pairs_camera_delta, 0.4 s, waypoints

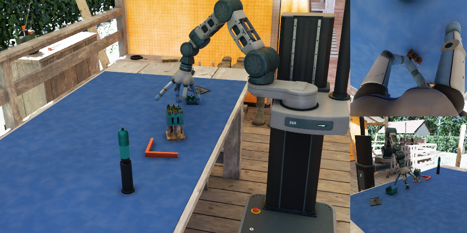R 17 -76 2076, -20 93 32, 30 37 -88, 0, tips 0 -10 152, 111 0 148, 0 3 149, -111 0 148. Base. Camera 823, -3 -92 -40

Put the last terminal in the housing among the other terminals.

position x=+0 y=+0 z=+0 rotation rx=+0.1 ry=+0.0 rz=+0.0 grip=+19 thumb thumb_x=+0 thumb_y=-9 thumb_z=+6 index index_x=+12 index_y=+0 index_z=-10 middle middle_x=+0 middle_y=+16 middle_z=+9 ring ring_x=-13 ring_y=+0 ring_z=-11 | base forward=+0 left=+0 turn_left=+0.0
